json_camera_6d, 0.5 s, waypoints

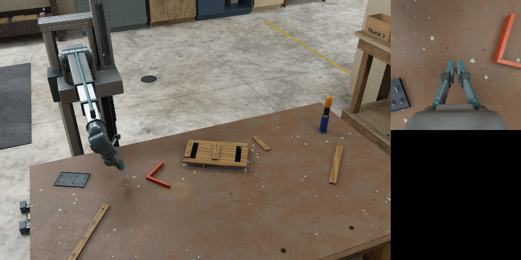R -353 173 1796, 23 54 81, 95 4 -30, 6. Base. Camera 1209, -2 -83 -56
{"arm": {"position": [-0.353, 0.173, 1.796], "rotation": [0.196, -0.841, 0.504, 0.953, 0.042, -0.300], "gripper": 0.006}, "base": [0.000, 0.000, 0.000]}

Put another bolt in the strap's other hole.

{"arm": {"position": [-0.145, 0.147, 1.807], "rotation": [0.246, -0.961, 0.123, 0.854, 0.155, -0.496], "gripper": 0.000}, "base": [0.000, 0.000, 0.000]}
